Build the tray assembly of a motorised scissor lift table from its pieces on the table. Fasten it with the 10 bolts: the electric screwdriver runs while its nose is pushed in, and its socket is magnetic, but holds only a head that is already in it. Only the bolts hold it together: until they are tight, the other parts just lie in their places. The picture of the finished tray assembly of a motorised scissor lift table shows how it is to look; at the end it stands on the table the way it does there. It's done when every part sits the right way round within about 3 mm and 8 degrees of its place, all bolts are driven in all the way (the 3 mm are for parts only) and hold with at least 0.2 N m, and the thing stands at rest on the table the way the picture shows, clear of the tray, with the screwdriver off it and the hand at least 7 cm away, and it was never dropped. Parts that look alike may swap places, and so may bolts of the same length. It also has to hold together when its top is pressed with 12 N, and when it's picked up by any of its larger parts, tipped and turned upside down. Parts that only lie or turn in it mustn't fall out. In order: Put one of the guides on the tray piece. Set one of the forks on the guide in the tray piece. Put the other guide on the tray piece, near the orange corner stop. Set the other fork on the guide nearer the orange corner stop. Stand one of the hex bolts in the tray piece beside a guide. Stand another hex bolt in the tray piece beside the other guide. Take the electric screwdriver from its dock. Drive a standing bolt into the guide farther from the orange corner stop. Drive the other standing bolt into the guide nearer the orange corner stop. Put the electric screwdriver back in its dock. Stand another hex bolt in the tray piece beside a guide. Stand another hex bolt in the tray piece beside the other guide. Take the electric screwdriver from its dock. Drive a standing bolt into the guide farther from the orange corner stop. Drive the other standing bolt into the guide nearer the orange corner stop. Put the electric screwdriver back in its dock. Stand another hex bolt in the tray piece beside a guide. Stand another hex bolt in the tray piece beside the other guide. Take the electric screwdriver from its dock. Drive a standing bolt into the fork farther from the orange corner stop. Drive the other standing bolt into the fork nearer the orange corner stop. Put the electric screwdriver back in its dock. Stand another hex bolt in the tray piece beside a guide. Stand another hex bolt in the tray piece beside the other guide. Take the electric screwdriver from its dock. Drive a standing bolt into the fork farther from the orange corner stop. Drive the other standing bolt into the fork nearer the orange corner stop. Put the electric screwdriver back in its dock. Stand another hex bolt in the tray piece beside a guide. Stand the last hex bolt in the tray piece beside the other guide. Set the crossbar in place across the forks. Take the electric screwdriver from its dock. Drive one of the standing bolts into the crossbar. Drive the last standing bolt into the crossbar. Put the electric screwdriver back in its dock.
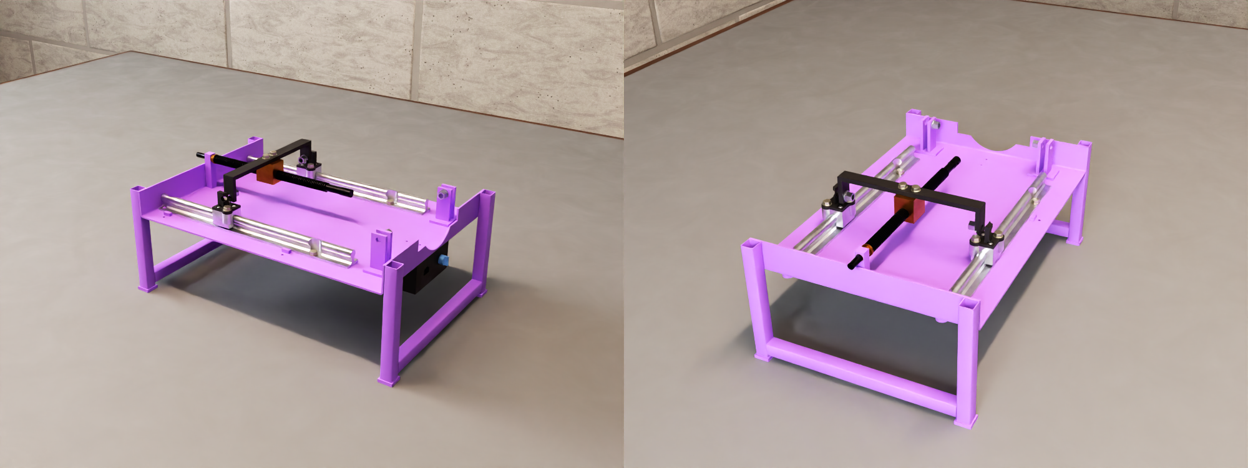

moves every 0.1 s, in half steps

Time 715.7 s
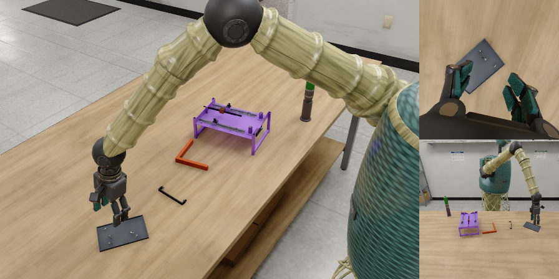C538 R422717443484599501419487557071e511570435

R504502499507440490511
R506502497507440490500
R504500496506442489510
R504500493504444490500e492508530
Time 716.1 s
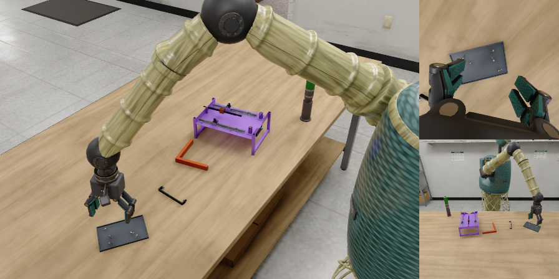C538 R423717443492600500401492514096e509572444

R503502497503446492507
R503502497503452492500
R503502497502460493504
R501500496500468494500
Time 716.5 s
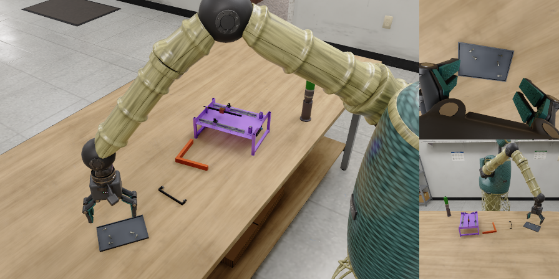C538 R424718442498600500402498479110e508573450

R501498499500476497500
R501498499500484497500
R501500499500490497500
hold
